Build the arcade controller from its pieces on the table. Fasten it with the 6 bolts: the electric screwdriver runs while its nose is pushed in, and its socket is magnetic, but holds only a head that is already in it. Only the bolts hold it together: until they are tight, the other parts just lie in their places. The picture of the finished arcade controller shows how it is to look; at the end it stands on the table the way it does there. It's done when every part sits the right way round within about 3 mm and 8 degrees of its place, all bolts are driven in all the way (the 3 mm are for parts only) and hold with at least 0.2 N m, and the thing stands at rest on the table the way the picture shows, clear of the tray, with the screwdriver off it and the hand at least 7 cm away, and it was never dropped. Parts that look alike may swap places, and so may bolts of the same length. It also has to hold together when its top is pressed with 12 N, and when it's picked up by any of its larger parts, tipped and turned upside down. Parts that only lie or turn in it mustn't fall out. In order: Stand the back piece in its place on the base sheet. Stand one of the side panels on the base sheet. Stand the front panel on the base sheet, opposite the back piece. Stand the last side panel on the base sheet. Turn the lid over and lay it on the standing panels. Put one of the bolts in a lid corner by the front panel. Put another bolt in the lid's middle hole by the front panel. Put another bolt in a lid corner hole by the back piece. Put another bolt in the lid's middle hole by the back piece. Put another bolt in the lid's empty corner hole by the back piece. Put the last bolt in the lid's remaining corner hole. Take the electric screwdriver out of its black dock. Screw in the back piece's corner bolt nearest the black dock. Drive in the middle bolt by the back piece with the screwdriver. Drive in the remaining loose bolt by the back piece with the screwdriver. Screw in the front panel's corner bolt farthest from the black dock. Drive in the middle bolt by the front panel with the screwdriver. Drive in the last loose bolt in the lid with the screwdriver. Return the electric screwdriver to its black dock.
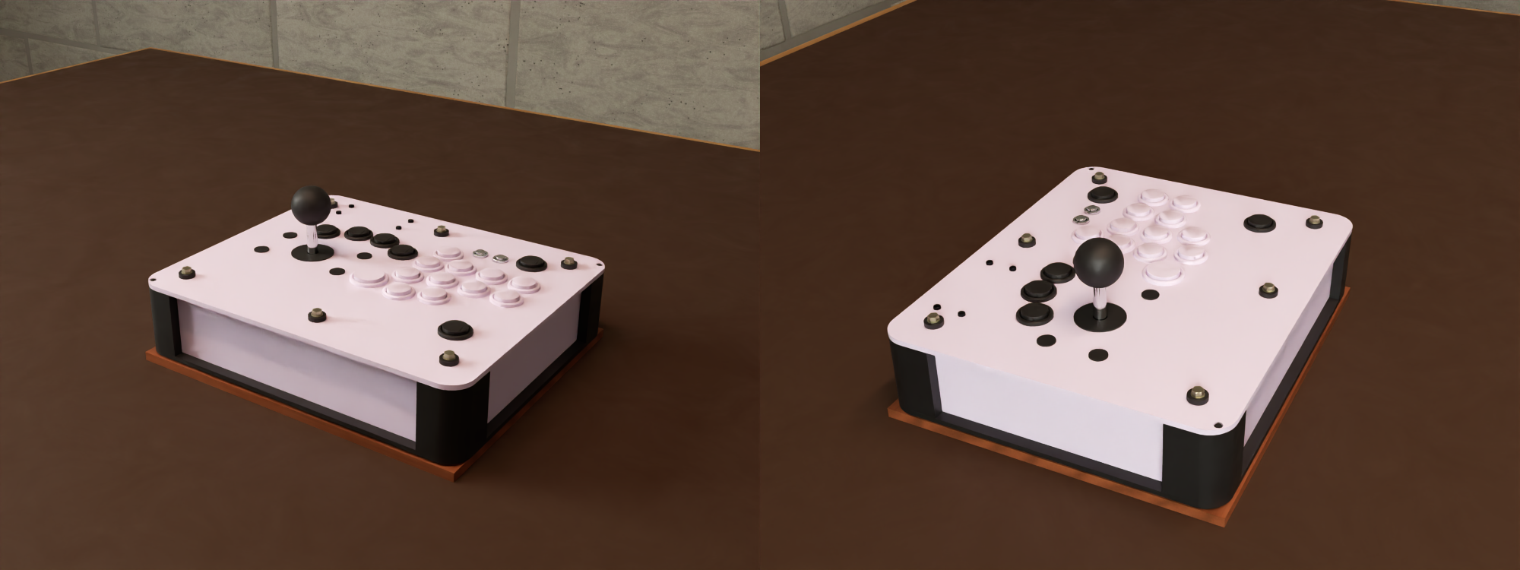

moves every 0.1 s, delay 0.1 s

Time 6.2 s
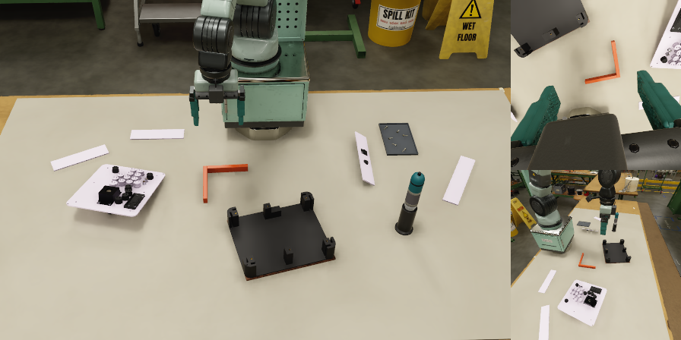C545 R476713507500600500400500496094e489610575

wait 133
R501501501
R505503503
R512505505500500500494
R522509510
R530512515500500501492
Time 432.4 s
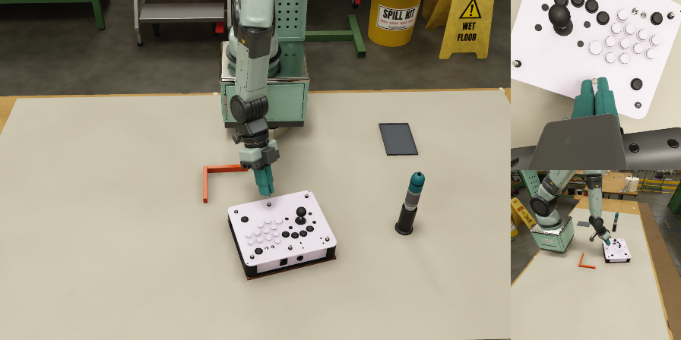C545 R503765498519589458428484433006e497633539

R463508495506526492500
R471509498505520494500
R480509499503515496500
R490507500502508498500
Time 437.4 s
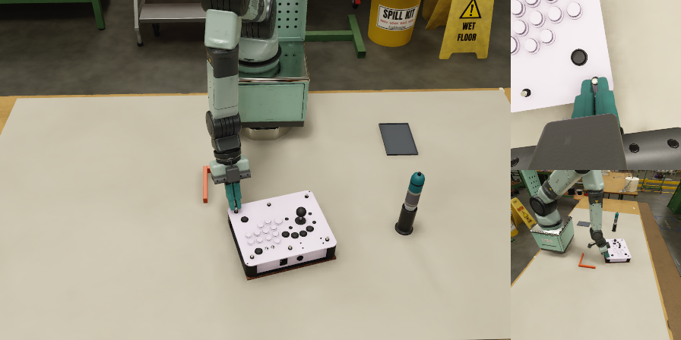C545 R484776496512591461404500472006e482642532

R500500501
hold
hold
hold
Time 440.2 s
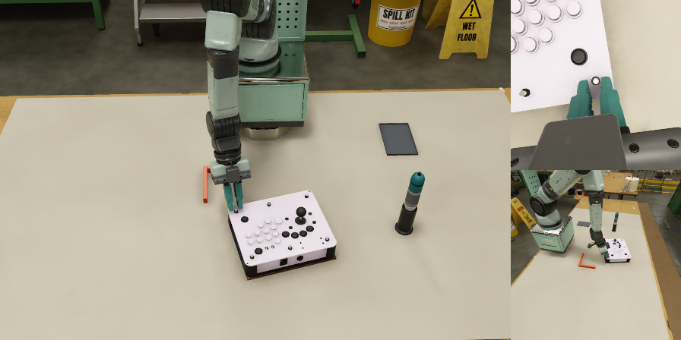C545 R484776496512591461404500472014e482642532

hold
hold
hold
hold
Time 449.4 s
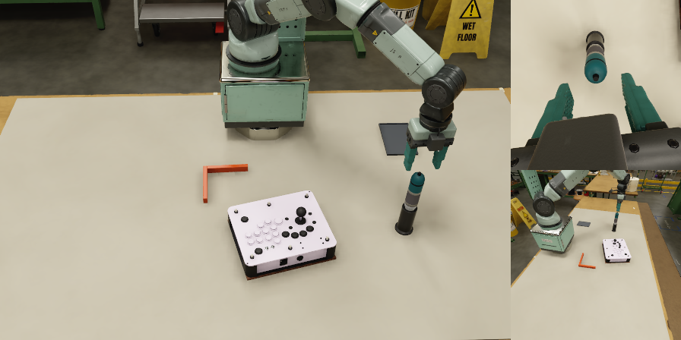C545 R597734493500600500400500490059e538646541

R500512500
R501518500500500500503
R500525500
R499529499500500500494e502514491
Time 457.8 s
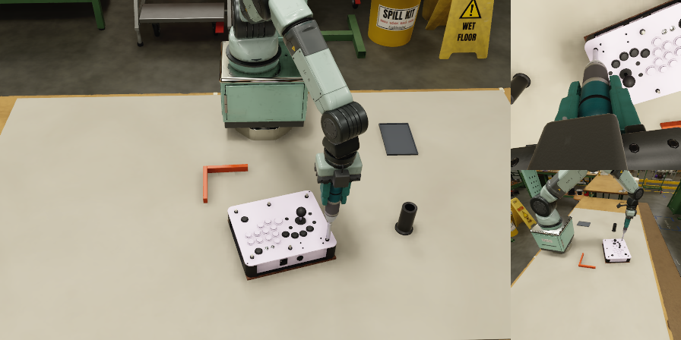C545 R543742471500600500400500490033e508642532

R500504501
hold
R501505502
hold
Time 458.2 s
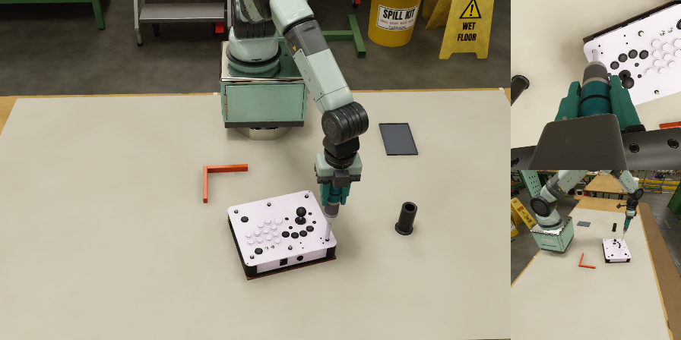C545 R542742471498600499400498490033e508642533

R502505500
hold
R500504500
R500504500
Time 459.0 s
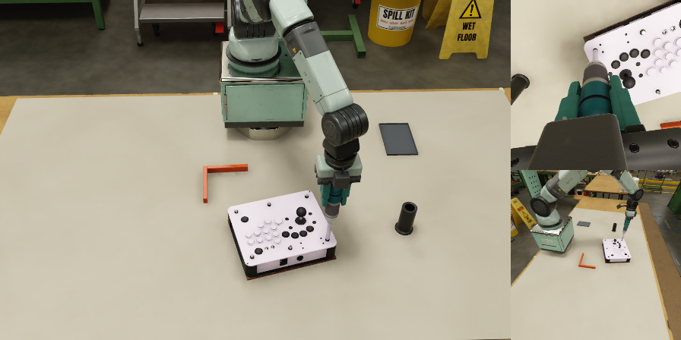C545 R543743471499600500400499490033e508642532

R500505501
hold
hold
R500505500
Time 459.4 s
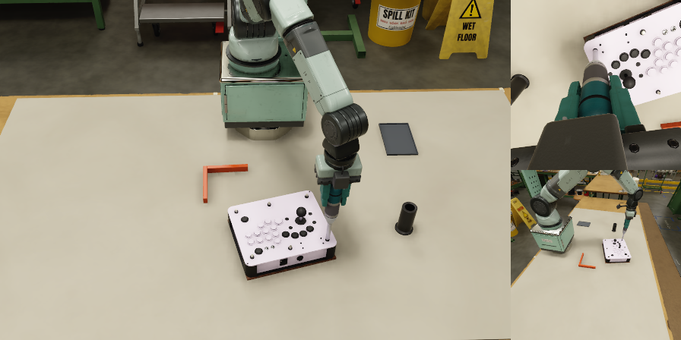C545 R543743472499600500400499490033e508642532

hold
hold
hold
hold
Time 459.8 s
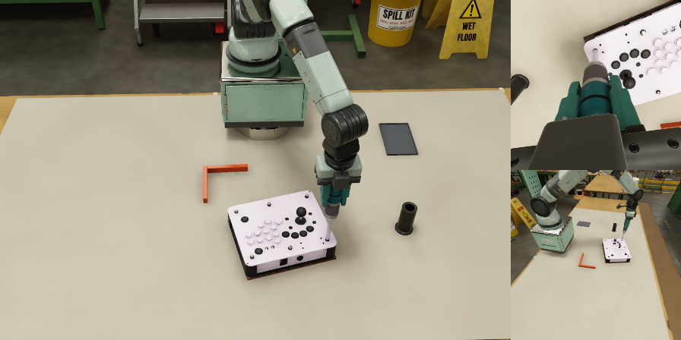C545 R543743471499600500400499490033e508643532

R500505500
hold
hold
hold
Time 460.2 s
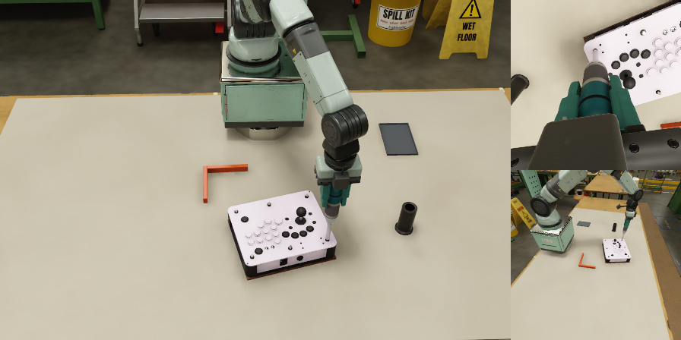C545 R543743471499600500400499490033e508643532

R500505500
hold
hold
hold
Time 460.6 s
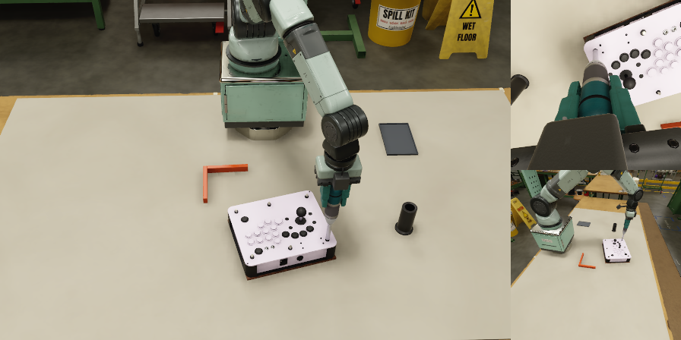C545 R543744471499600500400499490033e508643532

R500505501
hold
hold
hold
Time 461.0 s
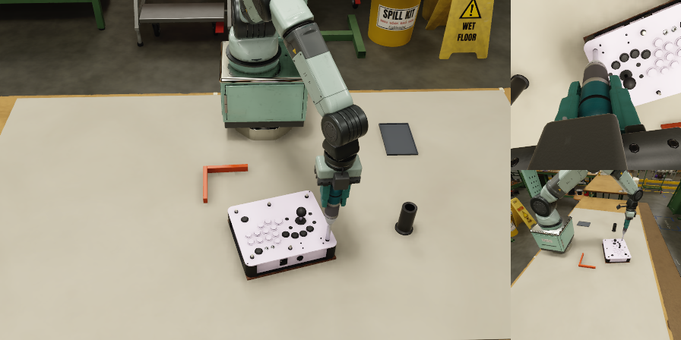C545 R543744472499600500400499490033e508643532

hold
R500505500
hold
hold
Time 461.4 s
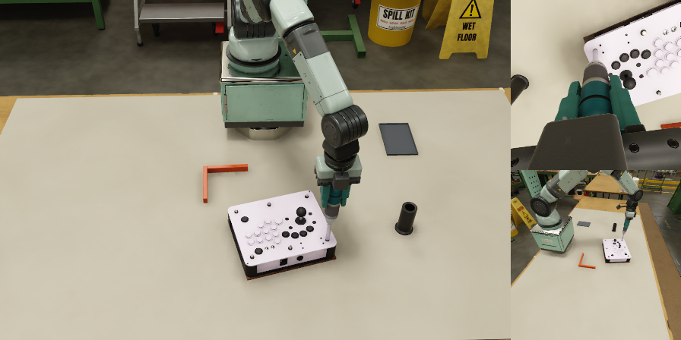C545 R543744471499600500400499490033e508643532

hold
R500505500
hold
hold
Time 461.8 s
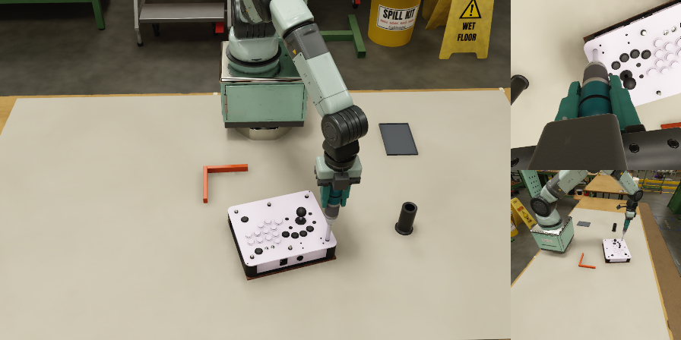C545 R543744471499600500400499490033e508643532

hold
hold
hold
hold
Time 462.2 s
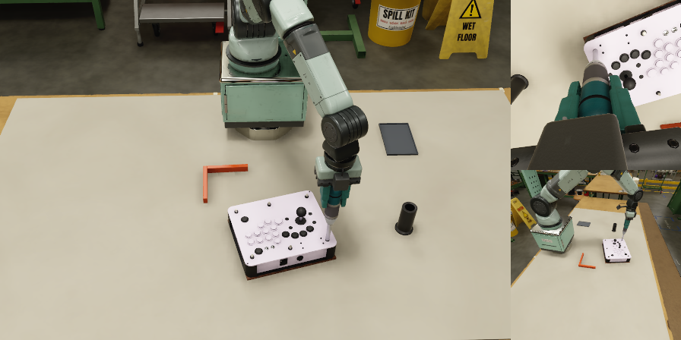C545 R543744471499600500401499489033e508643532

hold
hold
Re529496510
hold
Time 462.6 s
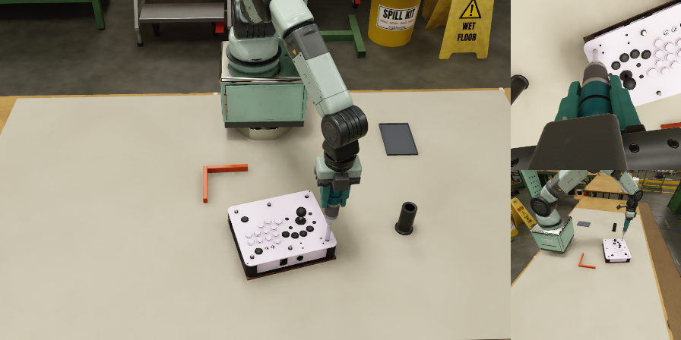C545 R543744471499600500401499490033e508643532

hold
hold
hold
hold
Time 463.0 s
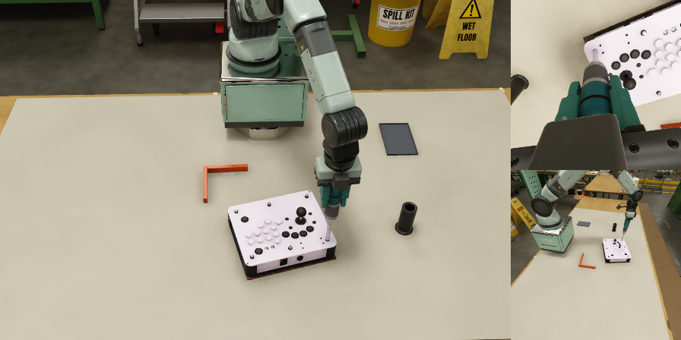C545 R543744471499600500401499490033e516642534

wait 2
R500503500
R500501500
R500499500
R500497500
R500495500
R500492500
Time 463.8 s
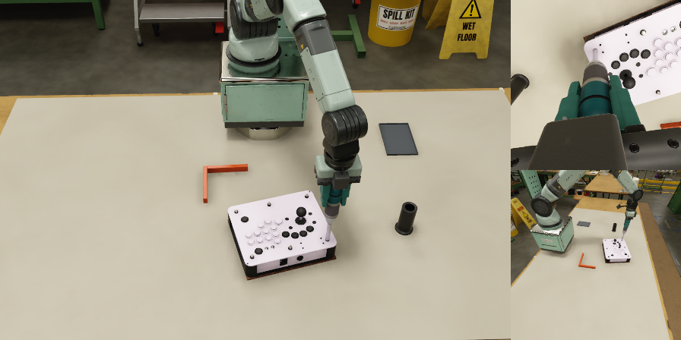C545 R543743471499600500401499490033e516641535

R500489500
R496489499
R488492497
R478494493
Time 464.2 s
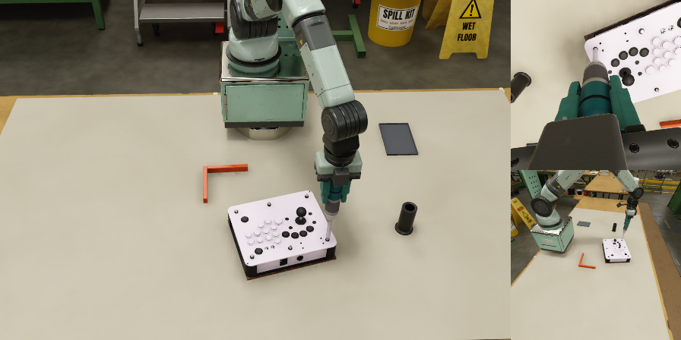C545 R543740471500600500400500490033e515640536

R467496490
R460498487
R461500488
R466502490
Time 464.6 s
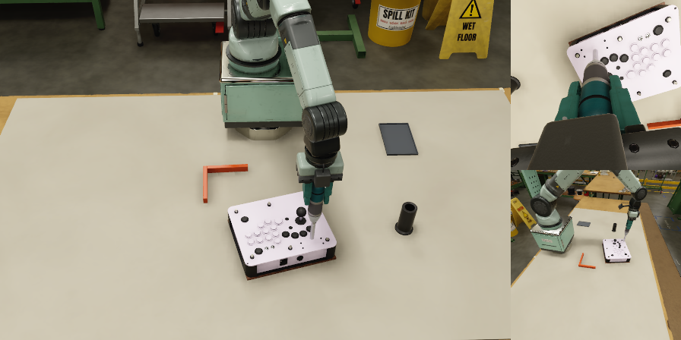C545 R531739468500600500401500490033e508639535

R477503493
R486504496
R494503498
R499502500
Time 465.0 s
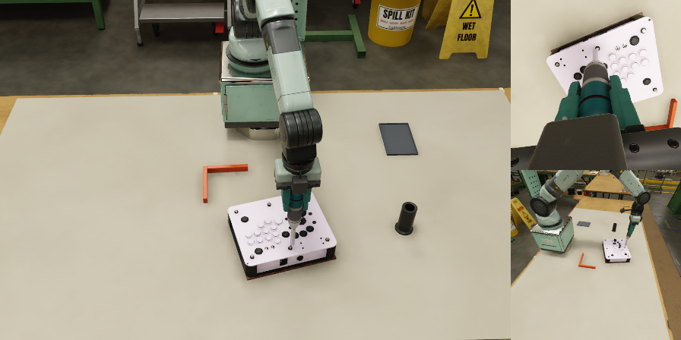C545 R520740464500600500400500490033e503640533

hold
R500500500
hold
hold
hold
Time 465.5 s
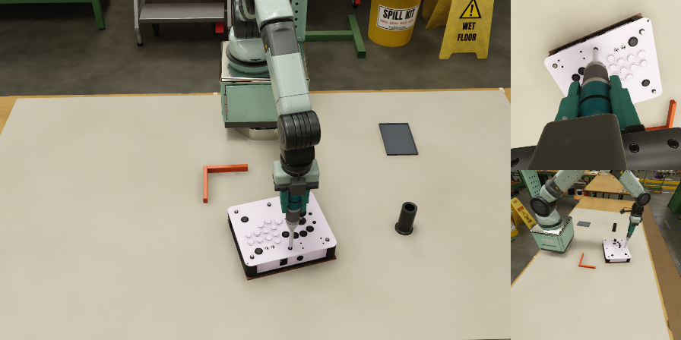C545 R520741464500600500400500490033e503641533

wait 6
R500502500
R500504500
R500506500
R500506500
hold
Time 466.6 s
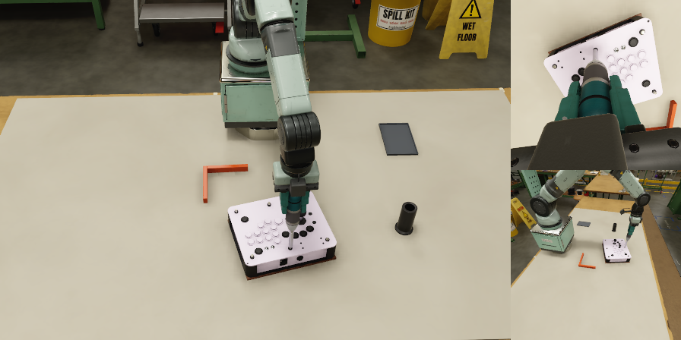C545 R520742464500600500400500490033e503641532

hold
hold
R500504500
hold
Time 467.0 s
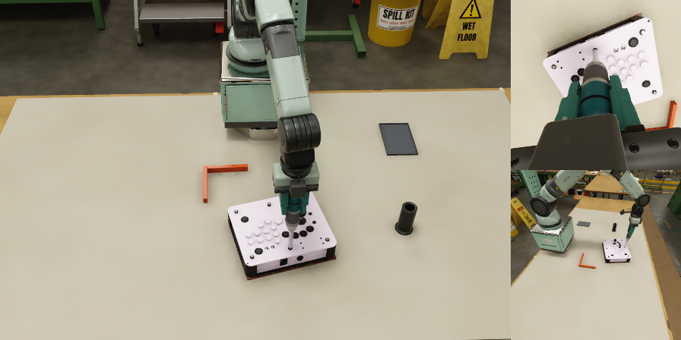C545 R520742464499600501400500490033e503642532

R500504500
R500504500
hold
R500504500
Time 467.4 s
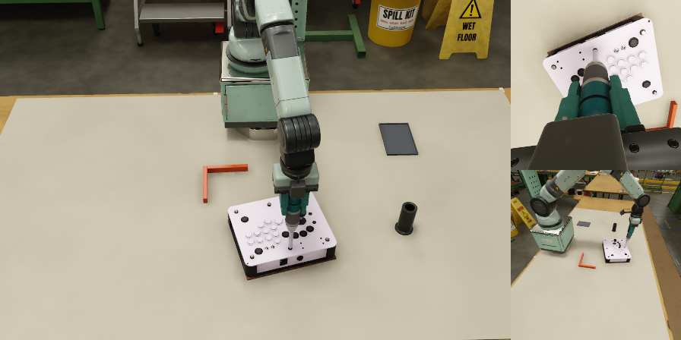C545 R520743464500600501400500490033e503642532

hold
R500505500
hold
hold
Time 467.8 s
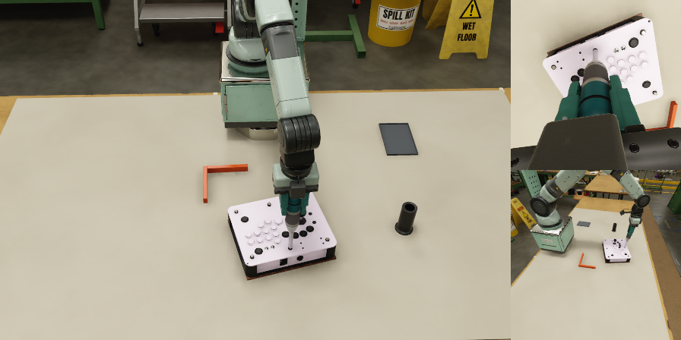C545 R520743464500600501401500490033e503642532

hold
hold
hold
R500505500
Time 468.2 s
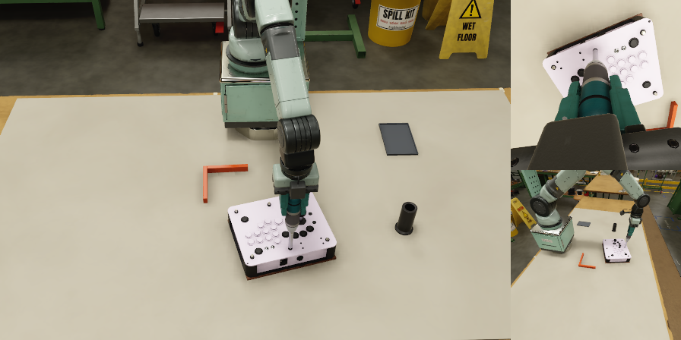C545 R520743464500600501401500490033e503642532

hold
hold
hold
hold
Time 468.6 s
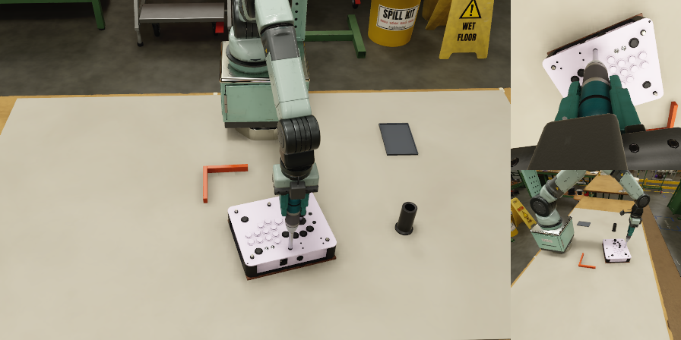C545 R520743464500600501401500490033e503642532

hold
R501505500
hold
hold
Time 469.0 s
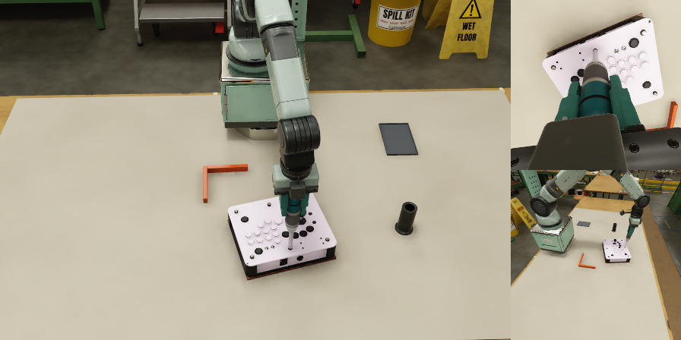C545 R520744464499600501400499490033e504642532

hold
hold
R500505500
hold
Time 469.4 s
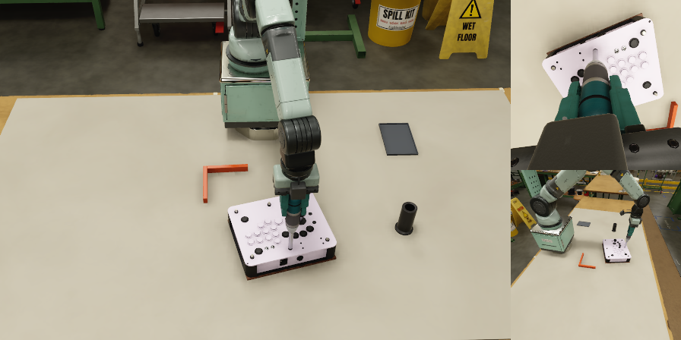C545 R520744464499600501401499490033e504642532

hold
hold
hold
hold
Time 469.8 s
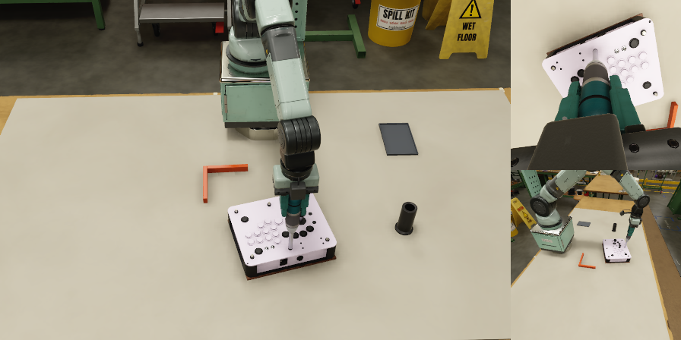C545 R520744464499600501401499490033e504642531

R500505500
hold
hold
hold
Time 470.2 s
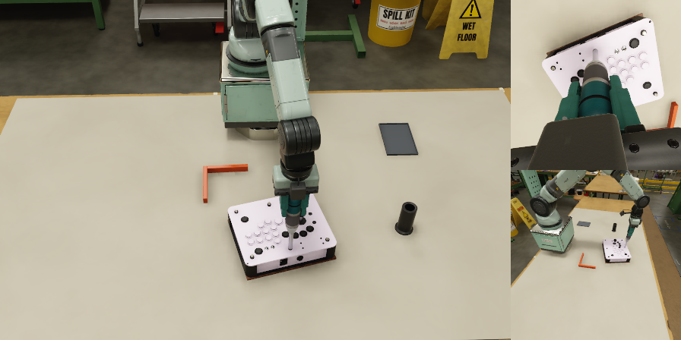C545 R520744464499600501401500490033e503642531

hold
hold
R500505500
hold
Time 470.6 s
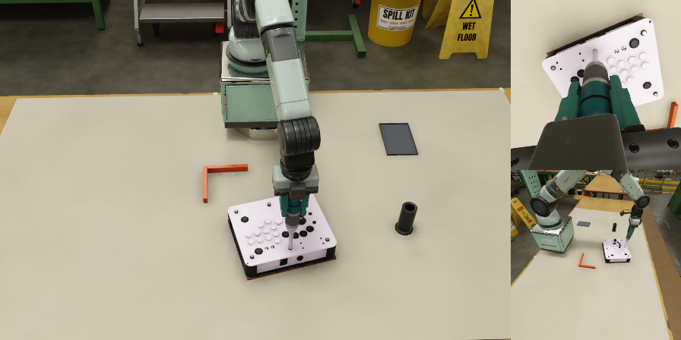C545 R520744464499600501401500489033e503642531

hold
hold
hold
hold
hold
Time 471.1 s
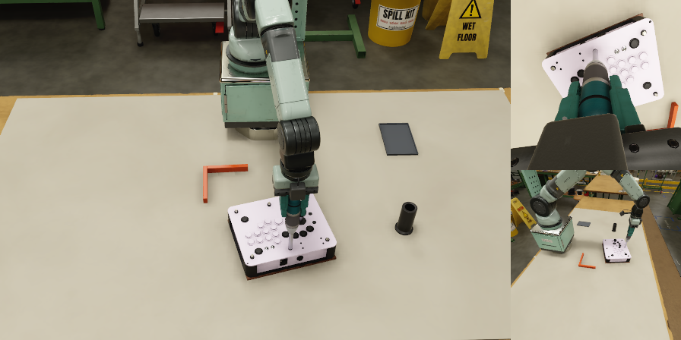C545 R520744464500600501401500490033e503642531

hold
hold
Re510500501
hold
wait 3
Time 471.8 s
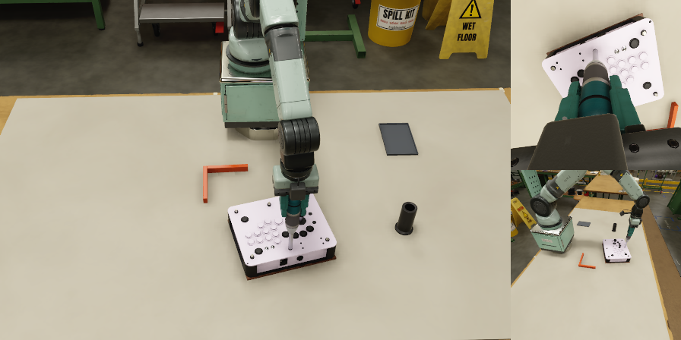C545 R520744464499600501401500490033e506642532

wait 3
R500504501
R500502501
R500499500
R500497500
R500494500
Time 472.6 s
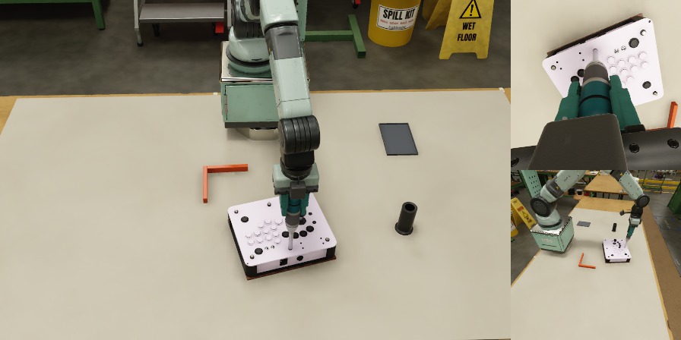C545 R520743464500600501401500490033e506642532

R500492500
R499489499
R495491498
R487492496
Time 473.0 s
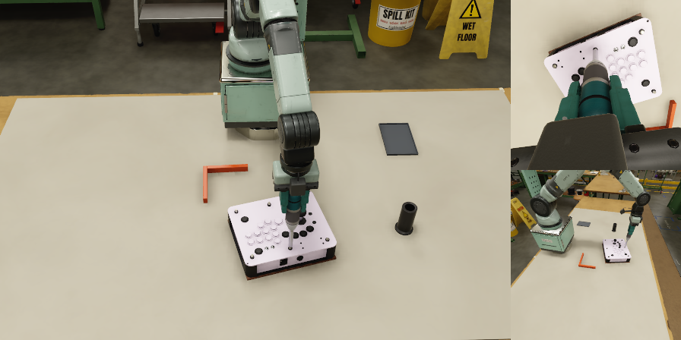C545 R519740464500600500400500490033e505640533

R477493494
R466495490
R461498487
R462501488
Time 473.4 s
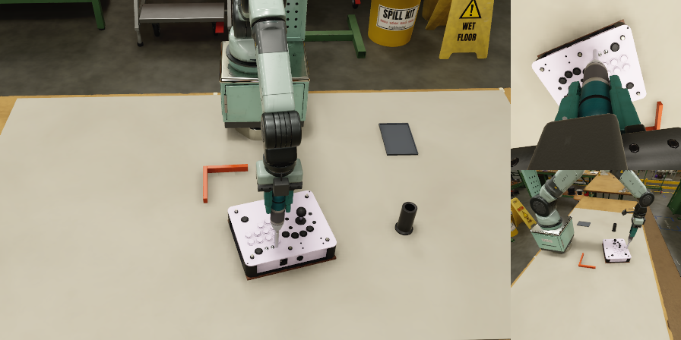C545 R508738461500600500400500490033e501640533

R469503490
R477504493
R488504496
R495502498
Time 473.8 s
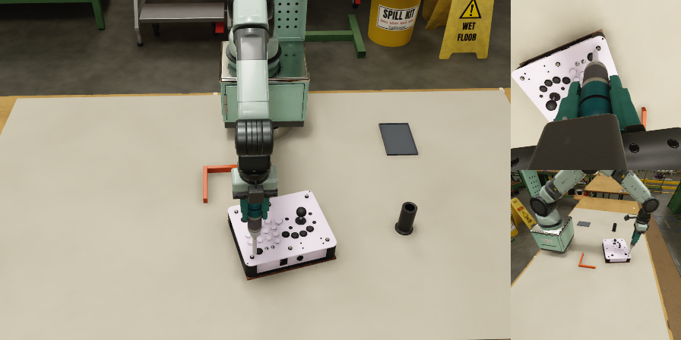C545 R497740457500600500400500490033e494644530

R498501499
hold
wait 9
R500500500
R500502501
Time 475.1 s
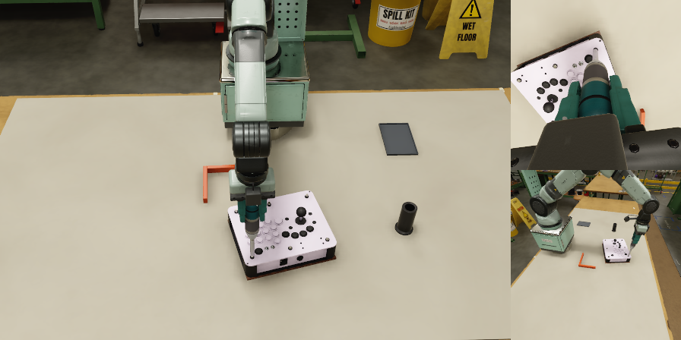C545 R496741457500600500400500490033e494644529

R499505501
R499506500
R500507500
R500505500
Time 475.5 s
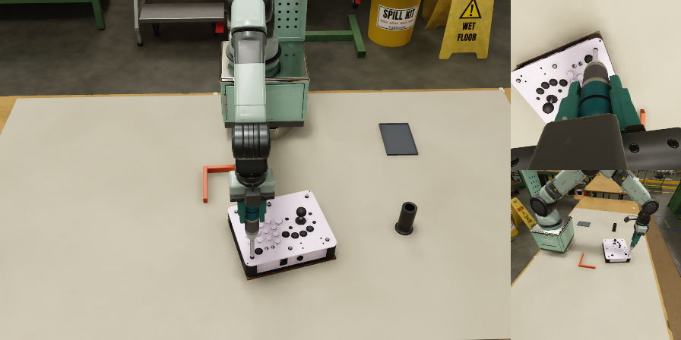C545 R496742457500600501400500490033e494645529

hold
R500503500
R500504500
R500505500
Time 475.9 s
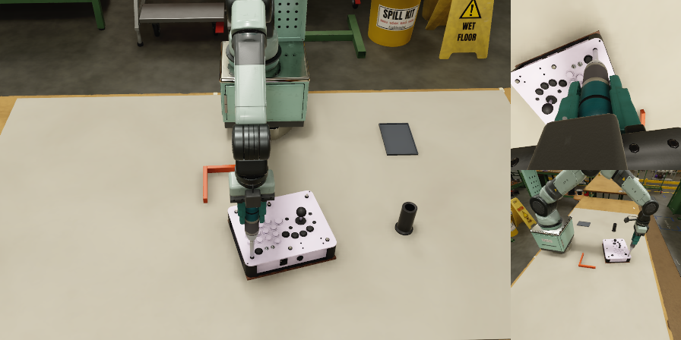C545 R496742457500600501400500490033e494645529

hold
hold
R500504500
R500505500
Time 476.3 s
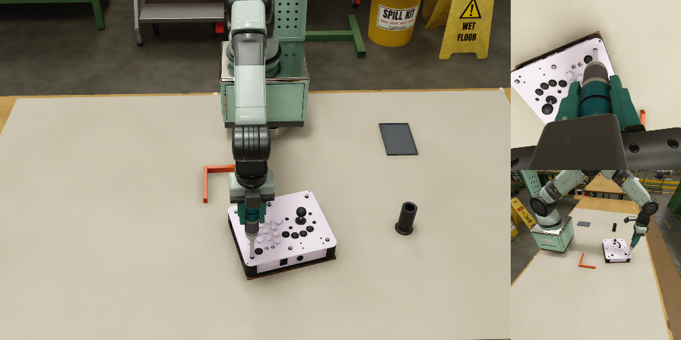C545 R496743457500600501400500490033e494645529

hold
hold
hold
R500505500
